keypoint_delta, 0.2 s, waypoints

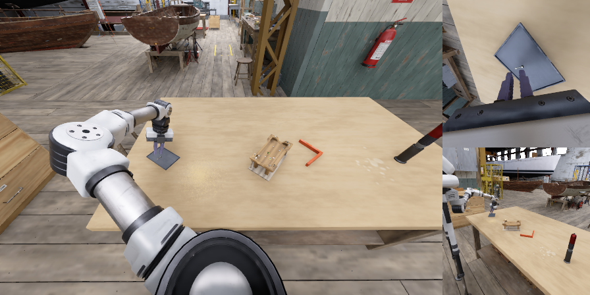R -312 539 492, -29 93 -24, 86 36 37, 14. Base. Head 0 46. Camera 588, 0 72 69, 100 0 0

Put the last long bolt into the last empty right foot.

R504502504498496491485496495
